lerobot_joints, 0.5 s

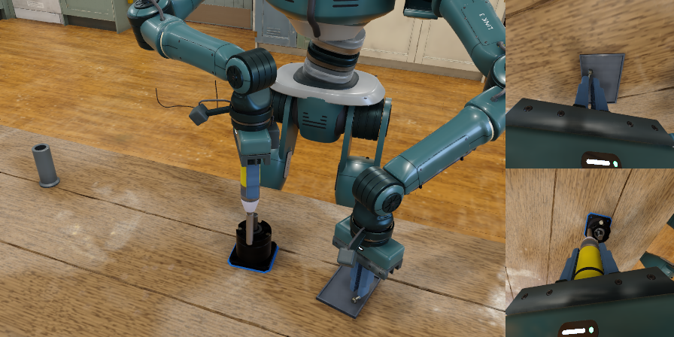R joints 75 9 -83 74 -106 91 -57, 498 5 192, 0 0 -100, -86 -51 0, 34. L joints 63 35 -91 73 -107 68 14, 507 220 35, 0 0 -100, -47 -89 0, 7. Torso joints 464. Base. Camera 1140 262 676, -78 -31 -55, -37 93 1
{"right_j1.pos": 75.0, "right_j2.pos": 8.6, "right_j3.pos": -82.6, "right_j4.pos": 73.5, "right_j5.pos": -105.7, "right_j6.pos": 90.7, "right_j7.pos": -56.7, "right_grip.pos": 31, "left_j1.pos": 63.3, "left_j2.pos": 34.8, "left_j3.pos": -91.3, "left_j4.pos": 72.8, "left_j5.pos": -106.9, "left_j6.pos": 68.1, "left_j7.pos": 13.8, "left_grip.pos": 6, "t1.pos": 464.2, "forward.pos": 0.0, "left.pos": 0.0, "turn_left.pos": 0.0}

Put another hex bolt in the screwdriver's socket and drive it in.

{"right_j1.pos": 74.5, "right_j2.pos": 8.6, "right_j3.pos": -82.8, "right_j4.pos": 73.4, "right_j5.pos": -106.0, "right_j6.pos": 89.9, "right_j7.pos": -56.3, "right_grip.pos": 20, "left_j1.pos": 63.3, "left_j2.pos": 34.7, "left_j3.pos": -91.2, "left_j4.pos": 72.6, "left_j5.pos": -106.8, "left_j6.pos": 68.1, "left_j7.pos": 13.7, "left_grip.pos": 8, "t1.pos": 463.8, "forward.pos": -0.2, "left.pos": 0.2, "turn_left.pos": 0.0}
